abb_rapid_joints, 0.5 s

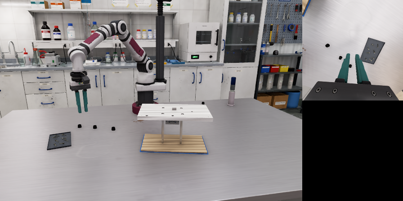R joints 45 40 81 -21 72 94, 327 -330 140, -4 0 -100, 38 -93 -2, 17. Camera 1274 -168 449, -95 15 -28, 16 99 -1
MoveAbsJ [44.6,40.1,80.6,-21.5,71.7,94.2], vmax, fine, tool0;
g_MoveTo 16.5;

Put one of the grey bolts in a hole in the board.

MoveAbsJ [52.8,53.8,72.5,-17.2,63.0,98.3], vmax, fine, tool0;
